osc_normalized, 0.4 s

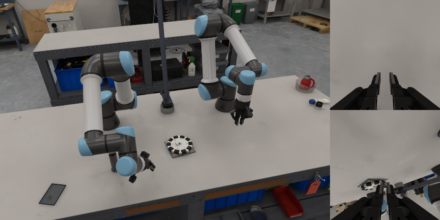R 553 -217 93, -67 34 -66, -62 -74 25, 6. L 421 331 149, 0 -1 -100, 0 -100 1, 20. Camera 1388 -263 958, -82 14 -56, 20 98 -4

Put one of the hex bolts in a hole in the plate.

[-0.414, 0.419, -0.027, 0.290, 0.148, 0.096, 0.86, 0.000, 0.000, 0.000, 0.000, 0.000, 0.000, 0.53]
